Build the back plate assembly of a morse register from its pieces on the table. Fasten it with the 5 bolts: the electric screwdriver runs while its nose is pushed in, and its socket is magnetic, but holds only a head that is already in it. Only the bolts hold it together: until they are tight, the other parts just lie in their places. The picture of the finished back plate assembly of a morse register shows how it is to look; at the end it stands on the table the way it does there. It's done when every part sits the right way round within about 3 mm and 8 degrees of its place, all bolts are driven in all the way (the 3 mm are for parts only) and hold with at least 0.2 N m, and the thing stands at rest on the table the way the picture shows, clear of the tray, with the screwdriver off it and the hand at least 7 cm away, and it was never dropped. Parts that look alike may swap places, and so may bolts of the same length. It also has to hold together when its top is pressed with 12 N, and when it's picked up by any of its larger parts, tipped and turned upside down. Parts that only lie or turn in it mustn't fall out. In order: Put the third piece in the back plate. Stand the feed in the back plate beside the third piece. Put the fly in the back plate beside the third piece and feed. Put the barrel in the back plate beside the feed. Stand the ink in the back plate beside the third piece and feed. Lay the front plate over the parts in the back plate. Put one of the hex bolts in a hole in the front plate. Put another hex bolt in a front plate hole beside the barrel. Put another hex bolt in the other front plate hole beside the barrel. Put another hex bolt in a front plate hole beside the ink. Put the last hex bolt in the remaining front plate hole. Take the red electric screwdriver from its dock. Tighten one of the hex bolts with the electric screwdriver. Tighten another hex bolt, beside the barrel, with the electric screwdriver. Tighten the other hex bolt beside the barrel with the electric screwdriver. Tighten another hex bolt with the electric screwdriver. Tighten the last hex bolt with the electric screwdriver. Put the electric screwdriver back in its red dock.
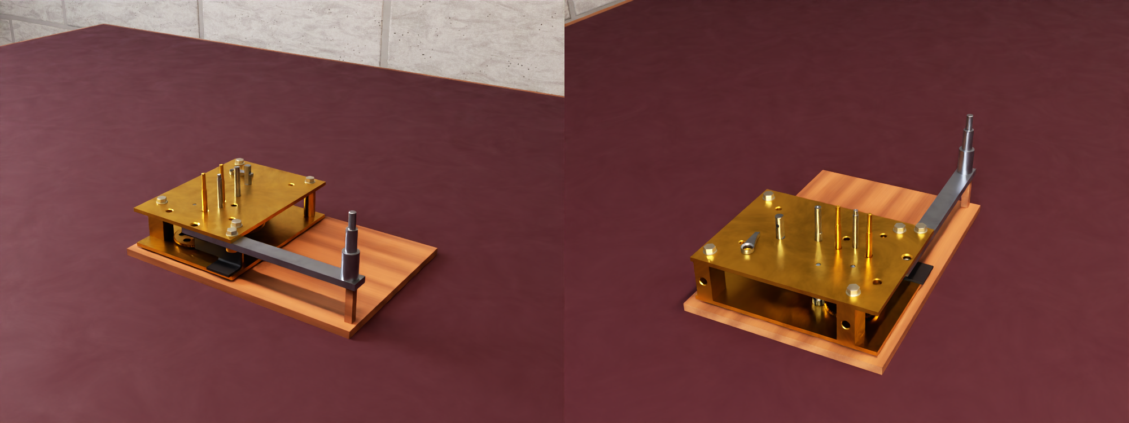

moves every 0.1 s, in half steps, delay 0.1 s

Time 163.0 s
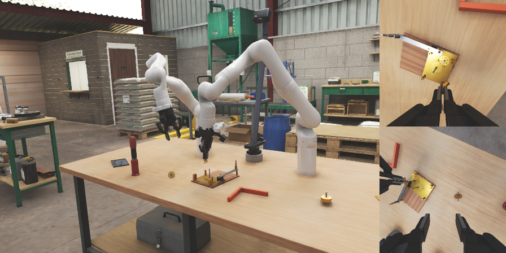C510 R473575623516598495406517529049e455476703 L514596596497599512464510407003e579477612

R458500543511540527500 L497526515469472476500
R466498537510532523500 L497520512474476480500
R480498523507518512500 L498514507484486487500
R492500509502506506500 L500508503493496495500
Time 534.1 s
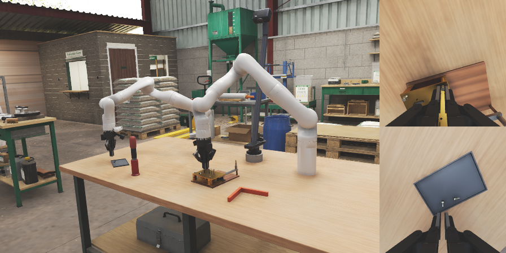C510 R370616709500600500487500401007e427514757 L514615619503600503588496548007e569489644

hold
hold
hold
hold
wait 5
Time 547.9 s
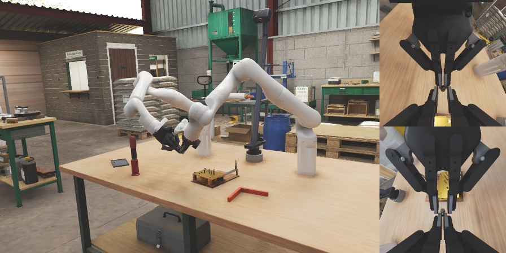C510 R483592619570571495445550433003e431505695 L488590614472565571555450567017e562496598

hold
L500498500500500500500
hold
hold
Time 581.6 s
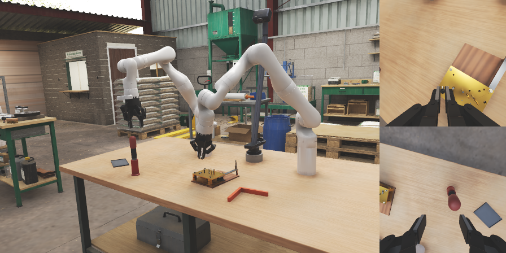C510 R422561643503600499411503546062e466468706 L511599608488592537591525467008e580478600

L535510490473560514500
L535512490475562510500
R502502499501498502500 L537510492476562509500
L538510490477562506500
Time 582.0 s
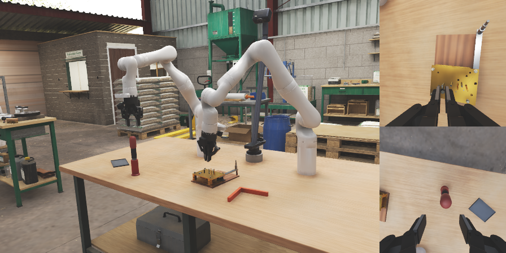C510 R421561643500600500413501549062e467468706 L519601606494597523564522427008e583474603

R500500500 L537510486475562504500
L537510492477562503500
L534510491477562503500
L534522491478558502500
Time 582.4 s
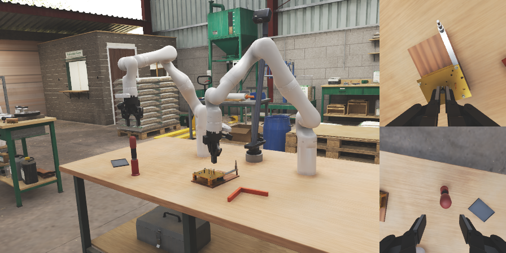C510 R421561643500600500413500549062e467468706 L527603603498600509524509403008e586472606

L528530493480552500500
L518534496487534500500
L509530498494514499500
L503520500
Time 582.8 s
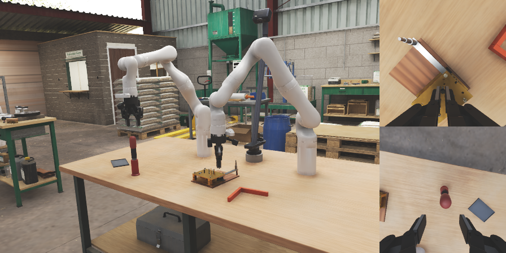C510 R421561643500600500413500549062e467468706 L531610602499600500498500400008e585472609

hold
hold
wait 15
L500502500
L500508500
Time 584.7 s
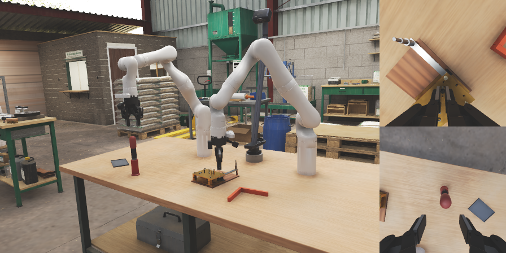C510 R421561643500600500413500549062e467468706 L531611602499600500499499400008e584473609

L500512500
L500510500
L500506500
L502506499
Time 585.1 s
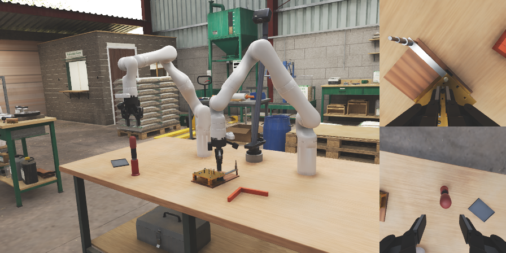C510 R421561643500600500413500549062e467468706 L530613602499600500499499400008e583474608

L502506499
L500506497
hold
L500504500
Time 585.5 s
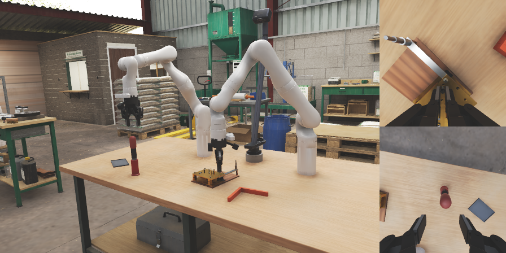C510 R421561643500600500413500549062e467468706 L531614602499600499499499400008e582474608

L500504503
hold
L500502500
L500504500
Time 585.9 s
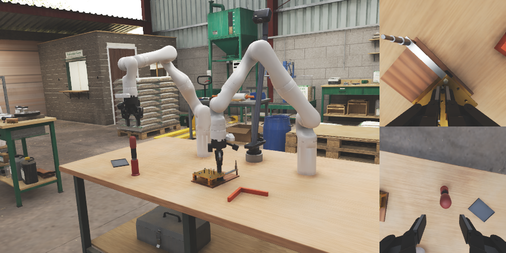C510 R421561643500600500413500549062e467468706 L531615602499600499499499400008e582475608

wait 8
L500500500
L502498499
hold
L502498499
hold
L502502499
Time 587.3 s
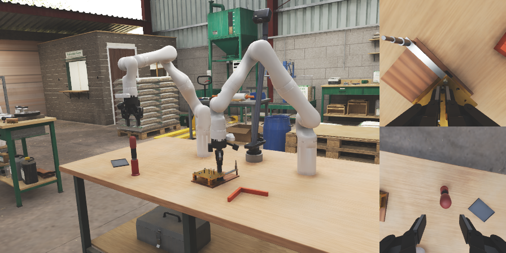C510 R421561643500600500413500549062e467468706 L531614602499600500499500400008e582474608

L500504500
hold
L500504500
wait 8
L500500500
hold
L499498498
hold
L497498500
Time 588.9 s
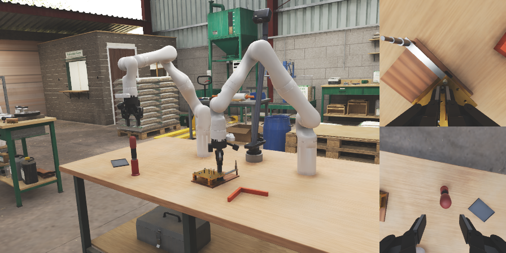C510 R421561643500600500413500549062e467468706 L531614602499600499499499400008e582474608

L498500501
L498504501
hold
L500504500
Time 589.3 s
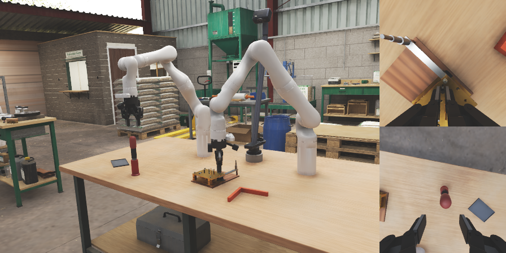C510 R421561643500600500413500549062e467468706 L530615602499600499499499400008e582475608

L500500500
hold
hold
hold
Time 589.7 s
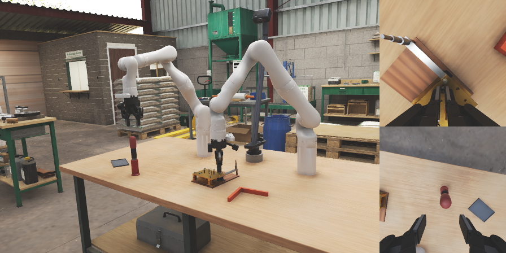C510 R421561643500600500413500549062e467468706 L530615602499600499499499400008e582475608

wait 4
L501500502
L501498502
hold
L501498502
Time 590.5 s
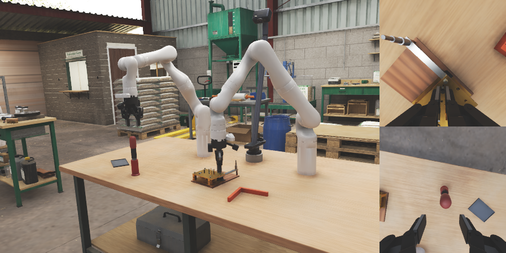C510 R421561643500600500413500549062e467468706 L531614602499600499499499400008e582474608

L503500500
hold
L500502500
L500504500
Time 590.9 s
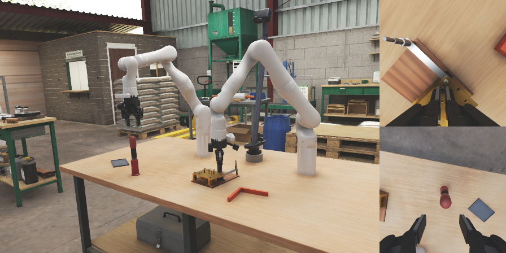C510 R421561643500600500413500549062e467468706 L531614602499600499499499400008e582474608

L500506500
L500506500
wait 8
L502502499
hold
L500500500
L500500500
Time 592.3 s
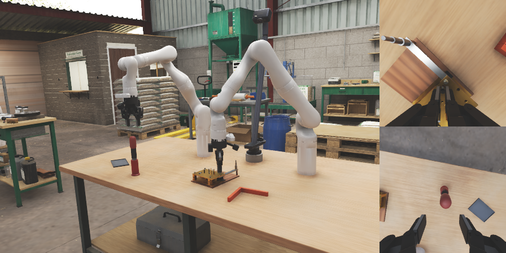C510 R421561643500600500413500549062e467468706 L531615602499600500499500400008e582474608

hold
L499502498
hold
L500504500
L500506500
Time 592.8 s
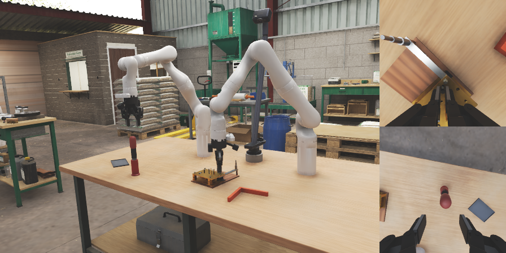C510 R421561643500600500413500549062e467468706 L531615602499600500499499400008e582475608

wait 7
L500504500
L501502502
L501500502
L501498502
hold
L497496500
L497498500
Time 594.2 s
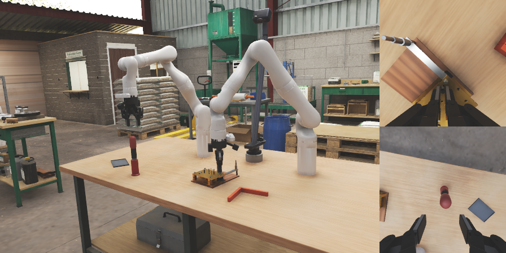C510 R421561643500600500413500549062e467468706 L531614602499600499499499400008e582474608

L500502500
hold
L502504499
L499504498
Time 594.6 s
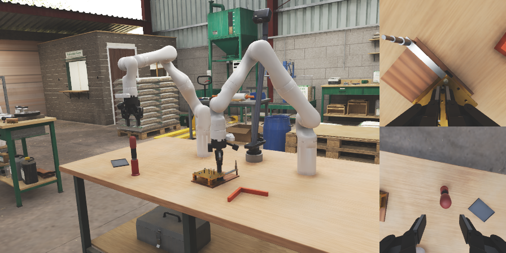C510 R421561643500600500413500549062e467468706 L531615602499600500499499400008e582475608

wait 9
L500502500
L500500500
hold
L501498502
L503500500
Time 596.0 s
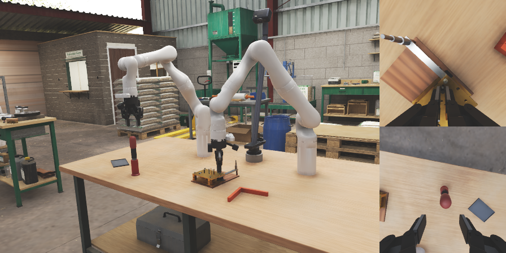C510 R421561643500600500413500549062e467468706 L530615602499600500499499400008e582475608

hold
L503500498
L502502499
L502502499
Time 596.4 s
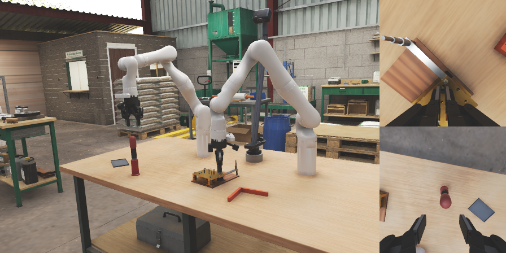C510 R421561643500600500413500549062e467468706 L531615602499600499499499400008e582474608

L500504500
hold
hold
hold
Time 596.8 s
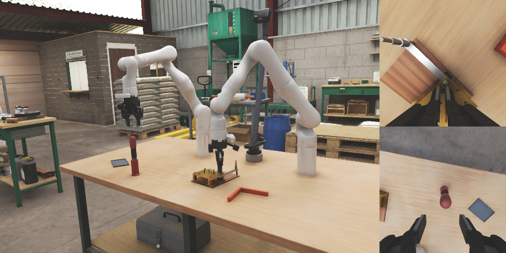C510 R421561643500600500413500549062e467468706 L531615602499600500499499400008e582475608

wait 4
L500502500498500501514
L500502500498500501506
L500500500
hold
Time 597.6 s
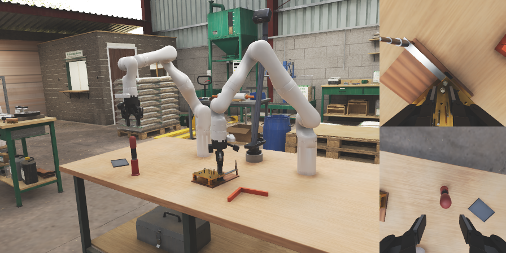C510 R421561643500600500413500549062e467468706 L531615602498600499499499400016e582475608

hold
hold
hold
L500494500
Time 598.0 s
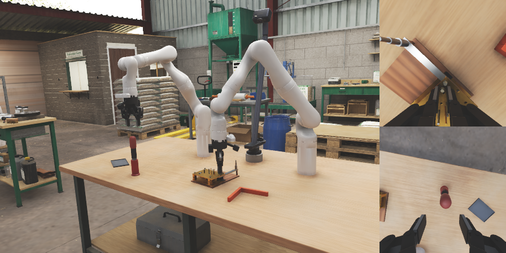C510 R421561643500600500413500549062e467468706 L531615602498600499499499400014e582475608

L499484498
L497472500
L500466500
L501466502
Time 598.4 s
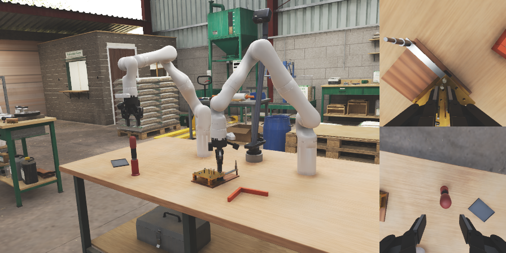C510 R421561643500600500413500549062e467468706 L531611602498600499499499400014e585472609

L500474500
L498484501
hold
hold
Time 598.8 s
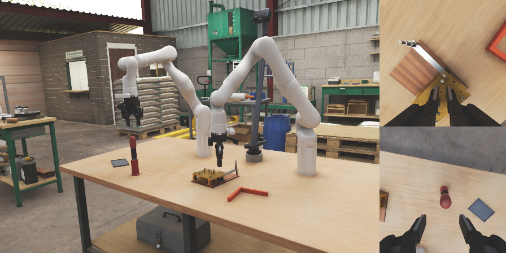C510 R421561643500600500413500549062e467468706 L531607602498600499499499400014e587471609

L500500500
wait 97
R498506501
R496520501
R491538502
